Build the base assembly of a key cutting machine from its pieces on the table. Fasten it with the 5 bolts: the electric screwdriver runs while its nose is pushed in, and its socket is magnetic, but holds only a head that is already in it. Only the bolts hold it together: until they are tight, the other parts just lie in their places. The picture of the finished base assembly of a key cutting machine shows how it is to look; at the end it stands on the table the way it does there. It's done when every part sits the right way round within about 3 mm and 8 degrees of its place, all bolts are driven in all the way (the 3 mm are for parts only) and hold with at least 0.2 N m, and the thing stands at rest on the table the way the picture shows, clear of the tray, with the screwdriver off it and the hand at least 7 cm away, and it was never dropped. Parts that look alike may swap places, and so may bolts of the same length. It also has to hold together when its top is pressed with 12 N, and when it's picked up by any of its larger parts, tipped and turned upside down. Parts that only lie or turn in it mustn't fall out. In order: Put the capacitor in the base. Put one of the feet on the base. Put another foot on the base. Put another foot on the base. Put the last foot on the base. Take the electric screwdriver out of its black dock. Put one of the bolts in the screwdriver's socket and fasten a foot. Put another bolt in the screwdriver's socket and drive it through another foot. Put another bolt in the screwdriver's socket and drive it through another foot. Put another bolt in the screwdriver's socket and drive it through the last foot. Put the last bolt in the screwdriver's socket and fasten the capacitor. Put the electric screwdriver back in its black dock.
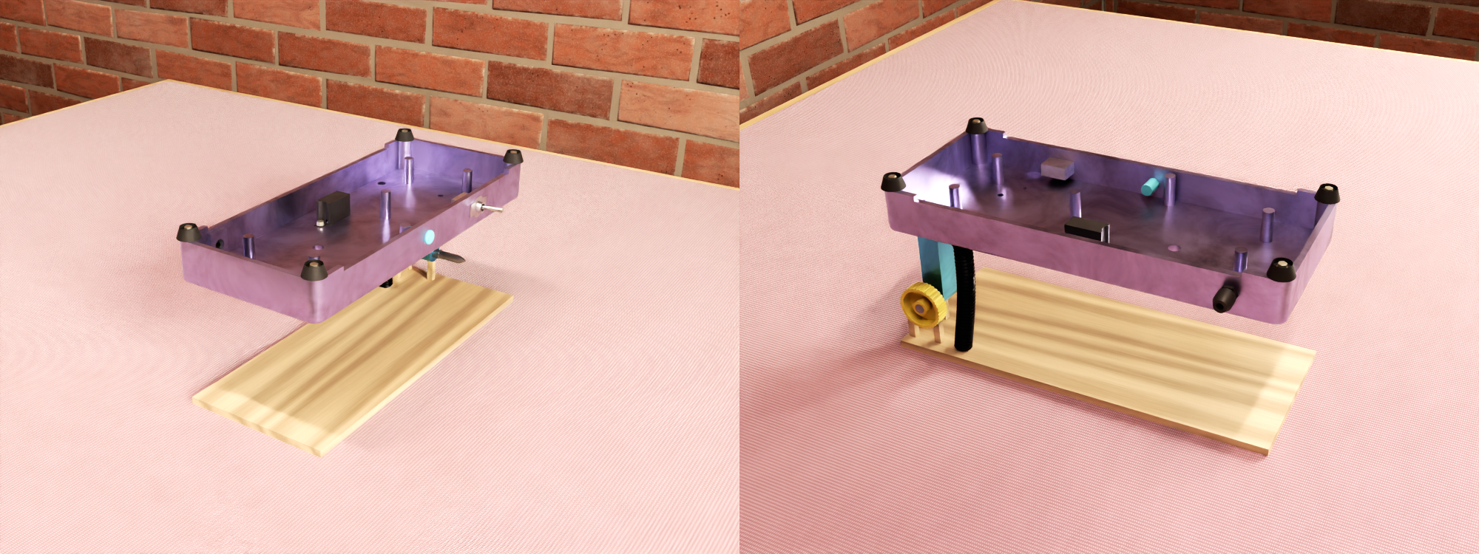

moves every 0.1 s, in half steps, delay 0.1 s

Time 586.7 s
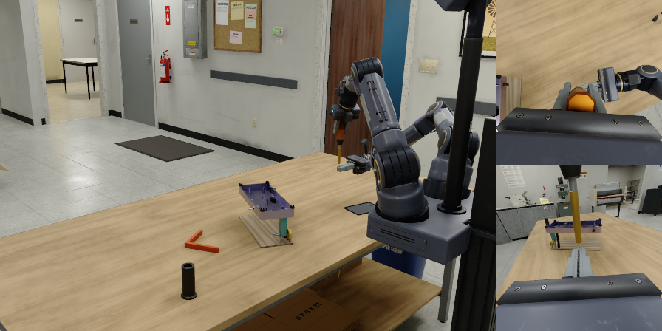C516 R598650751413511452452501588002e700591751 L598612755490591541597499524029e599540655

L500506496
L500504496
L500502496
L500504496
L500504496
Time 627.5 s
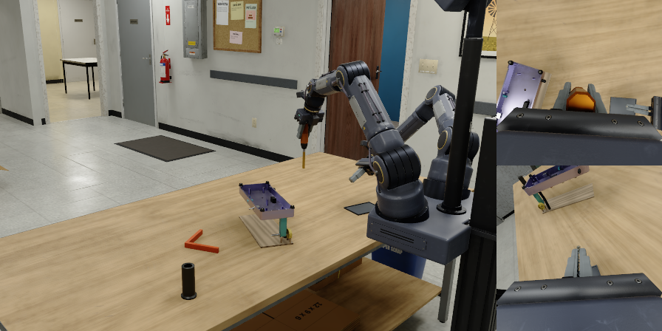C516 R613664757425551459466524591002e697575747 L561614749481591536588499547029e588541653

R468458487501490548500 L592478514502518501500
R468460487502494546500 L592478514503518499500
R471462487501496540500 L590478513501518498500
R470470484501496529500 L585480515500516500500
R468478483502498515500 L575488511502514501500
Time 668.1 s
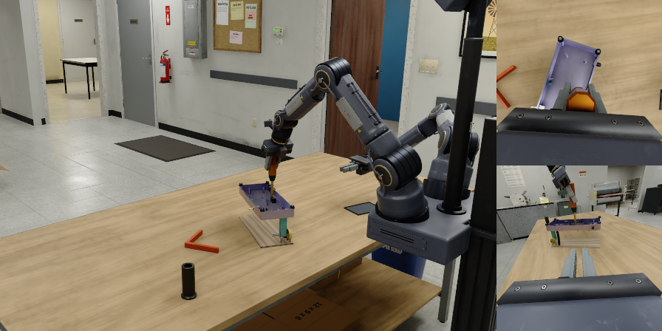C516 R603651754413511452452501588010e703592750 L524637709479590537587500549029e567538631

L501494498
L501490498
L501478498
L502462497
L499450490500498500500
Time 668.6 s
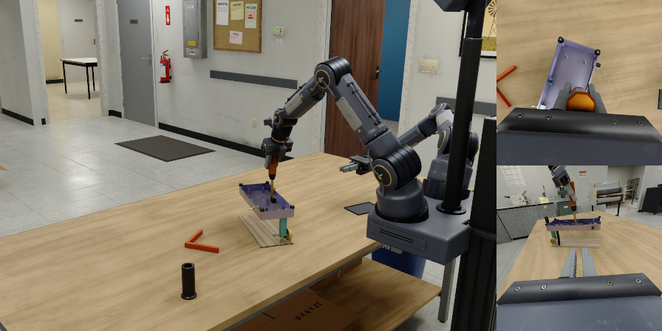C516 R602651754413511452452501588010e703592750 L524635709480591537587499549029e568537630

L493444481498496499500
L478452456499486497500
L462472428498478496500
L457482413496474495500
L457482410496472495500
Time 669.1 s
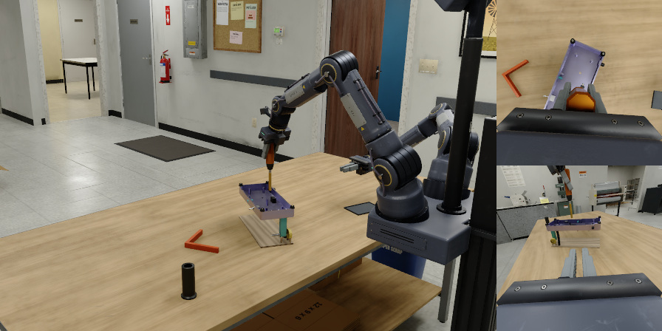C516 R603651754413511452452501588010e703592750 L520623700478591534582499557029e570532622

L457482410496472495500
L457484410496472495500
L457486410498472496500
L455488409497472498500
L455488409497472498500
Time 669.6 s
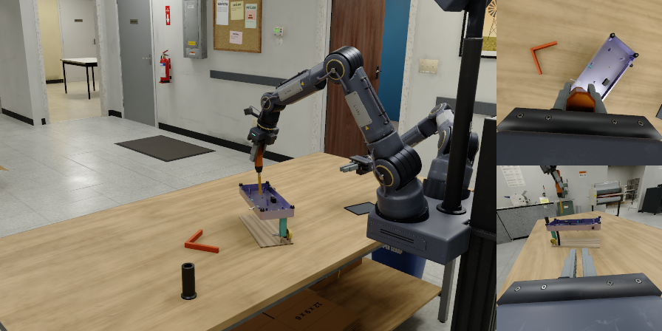C516 R602651754413511452452501588010e703592750 L508619676475593525564497576029e572529611

L456488412497474498500
L454492411498474499500
L453496408497474501500
L457498410497474501500
L460498409497474501500
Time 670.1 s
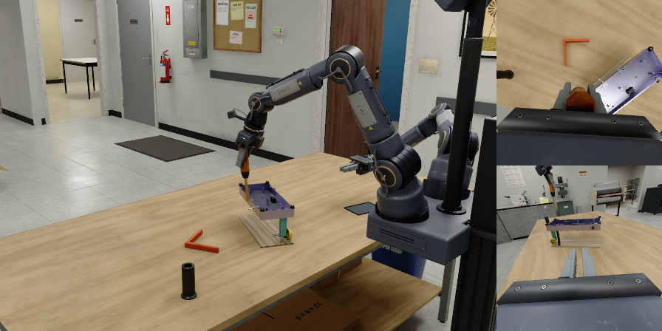C516 R602651754413511452452501588010e703592750 L496618655471594516545498589029e572528605

L460498412499474502500
L458496408499472502500
L457500410499474502500
L457504410499474502500
L457508410499472502500
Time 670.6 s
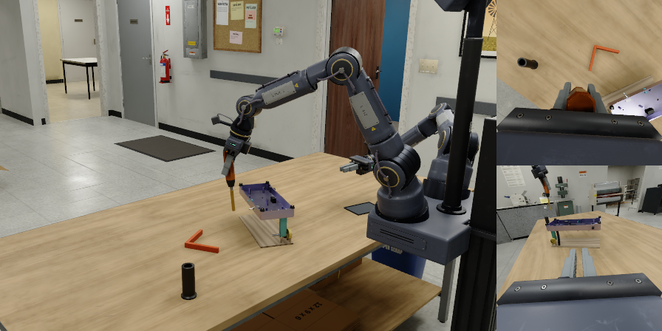C516 R602651754413511452452501588010e703592750 L483618628467594506519500598029e570529601

L458510415498474503500
L457514413498474503500
L459518414500472504500
L458524415500472504500
L460528417499474506500
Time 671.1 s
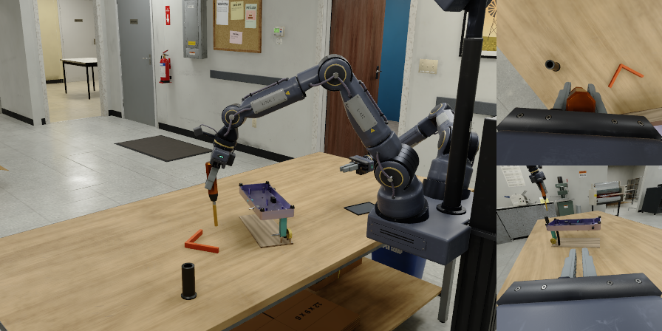C516 R602651754413511452452501588010e703592750 L470622604465594497493501600029e562534600

L460528417500472507500
L461526415500472507500
L461526418499474506500
L465526427500476507500
L477526450501484506500
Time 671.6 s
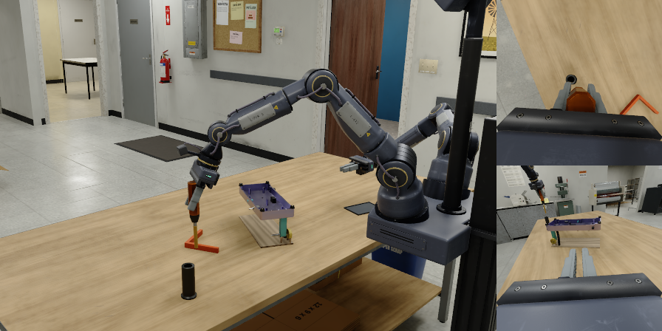C516 R602651753413511452452501588010e703592750 L459631582462592487468501595029e552543598

L491524476
L498514492499498502500
hold
hold
hold
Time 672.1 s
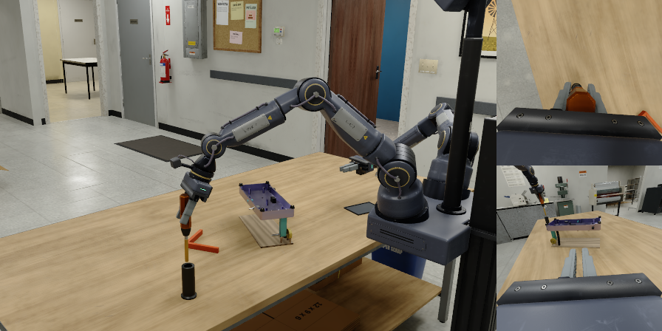C516 R602651753413511452452501588010e703592750 L455636575461591484461499592029e547548597

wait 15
L503500499
L503512502
L503526502
L503542499
L503552499
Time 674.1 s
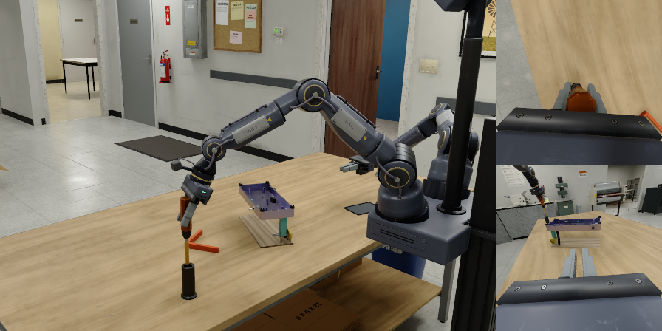C516 R602651753413511452452501588010e703592750 L455639575461591484461499592029e547550598

L503554499
L503554499
L503554499
L503548499
L502534501
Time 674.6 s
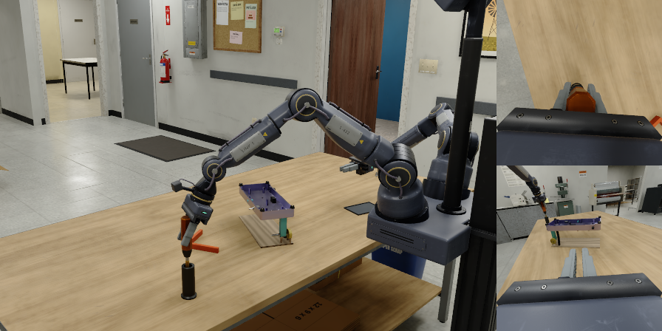C516 R602651753413511452452501588010e703592750 L455655575461591484460500592029e541557598

L503520499
L503514499
L503512499
L503510499
L503506499
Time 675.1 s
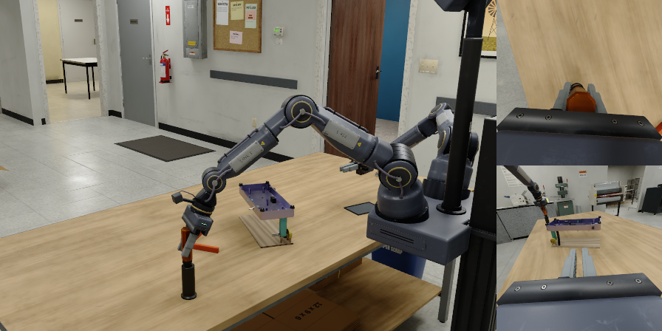C516 R602651753413511452452501588010e703592750 L455662575461591484460500592029e539561598

L501502498
hold
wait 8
L500500500500500500523
hold
hold
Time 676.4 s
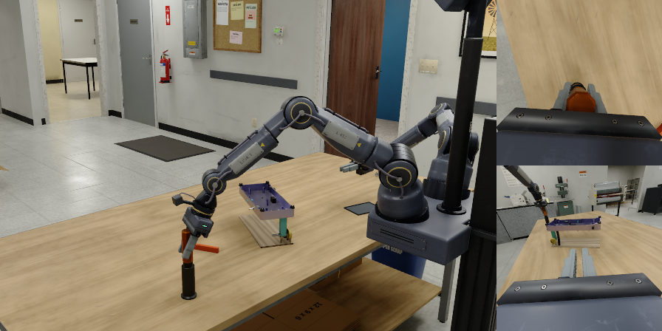C516 R602651753413511452452501588010e703592750 L455664575462591484460500592029e539562598

L501500498
hold
hold
L504488500
L509472501
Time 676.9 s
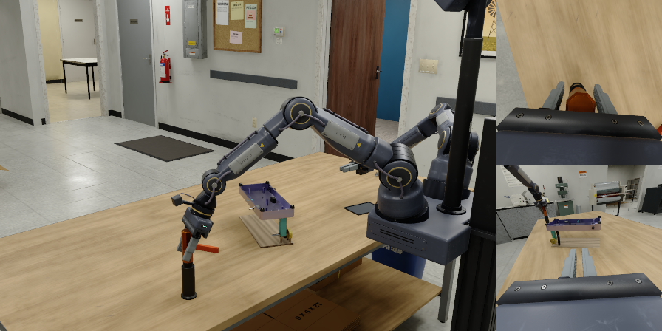C516 R602651753413511452452501588010e703592750 L455664575462591484460500592052e538562598

L512458503
L512450503
L514444504
L516438505
L517432506
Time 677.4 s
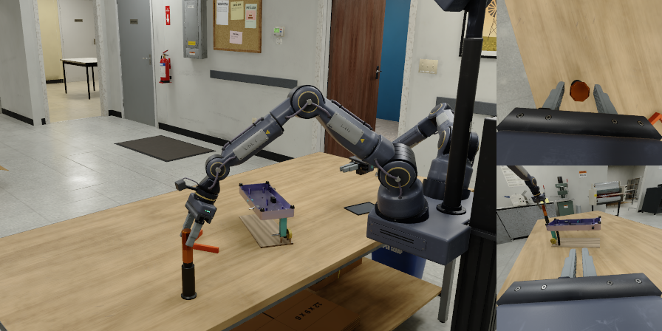C516 R602651753413511452452501588010e703592750 L458651576461591484461500592052e543554598

L519430507
L519438507
L516448505
L511466502
hold
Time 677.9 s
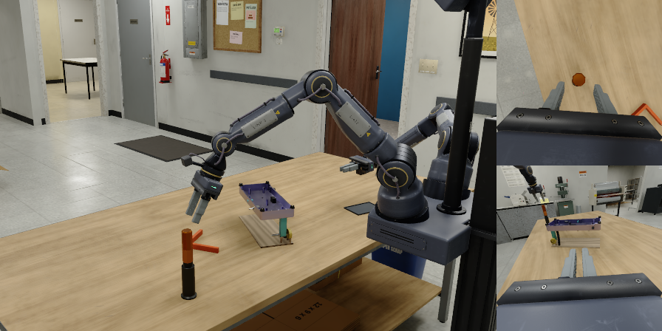C516 R602651753413511452452501588010e703592750 L462635578461591484461500592052e552543599

hold
hold
hold
hold
hold
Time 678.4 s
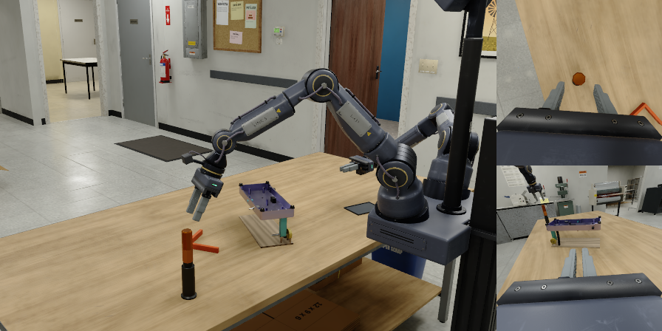C516 R602651753413511452452501588010e703592750 L463634578462591484461500592052e553542599

hold
hold
hold
hold
hold
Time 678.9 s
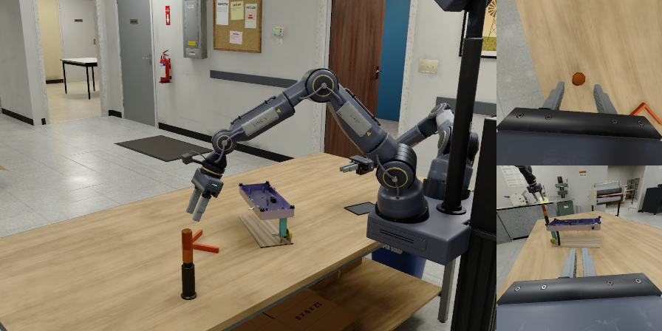C516 R602651753413511452452501588010e703592750 L463634578462591484461500592052e553542599

done
